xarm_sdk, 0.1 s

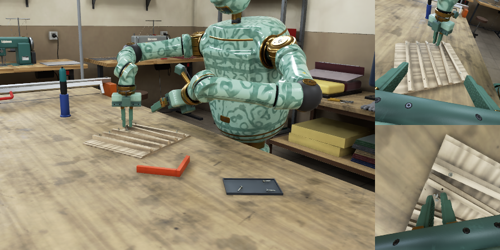R 534 -153 37, 0 0 -100, -87 50 0, 14. L 525 138 162, 0 -89 -45, -100 0 0, 110. Base. Camera 1206 1175 439, -57 -78 -26, -81 58 2
right.set_servo_cartesian([533.9, -152.9, 37.3, 180.0, 0.2, -120.1])
right.set_gripper_position(109)
left.set_servo_cartesian([524.7, 137.8, 161.7, 179.9, -63.2, -90.1])
left.set_gripper_position(848)
base.move(0.0, 0.0, 0.0)

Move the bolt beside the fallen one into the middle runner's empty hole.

right.set_servo_cartesian([533.4, -153.1, 37.8, 180.0, 0.2, -120.1])
right.set_gripper_position(78)
left.set_servo_cartesian([524.6, 137.8, 161.7, 180.0, -63.2, -90.1])
left.set_gripper_position(849)
base.move(0.0, -0.1, 0.0)
